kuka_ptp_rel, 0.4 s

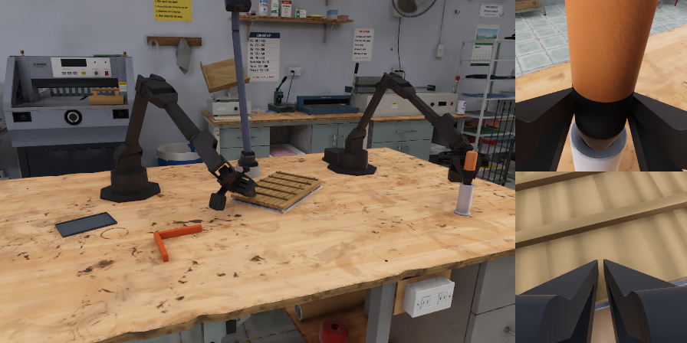R joints 37 25 106 61 56 -118, 321 -91 796, -32 67 -67, 90 43 0, 4. L joints -23 25 102 91 52 58, 602 521 883, 76 -54 -36, -58 -82 -1, 30. Camera 1417 -471 1230, -90 33 -29, 34 94 1

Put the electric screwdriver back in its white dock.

L: PTP_REL {A1 0.11, A2 0.53, A3 0.19, A4 1.02, A5 -0.05, A6 -1.22}
L: GRIP(19.3)
